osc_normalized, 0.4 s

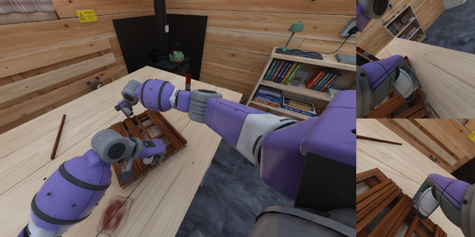R 701 -113 46, 0 0 -100, 97 24 0, 0, tips 21 44 80, 18 47 124, 6 44 75, -10 40 66. L 383 -113 45, 0 1 -100, 2 100 1, 0, tips 21 -44 80, 18 -48 124, 6 -44 74, -10 -40 66. Base. Head -37 45. Camera 166 -49 500, 56 -42 -71, -60 -80 0

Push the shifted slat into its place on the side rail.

[0.001, -0.009, 0.012, 0.000, 0.000, 0.000, 1.00, 0.000, 0.000, 0.000, 0.000, 0.000, 0.000, 0.000, 0.000, 0.000, 0.000, 0.000, 0.000, 0.007, -0.003, 0.019, 0.000, 0.000, 0.000, 1.00, 0.000, 0.000, 0.000, 0.000, 0.000, 0.000, 0.000, 0.000, 0.000, 0.000, 0.000, 0.000, 0.000, 0.000, 0.000, 0.000, 0.000]
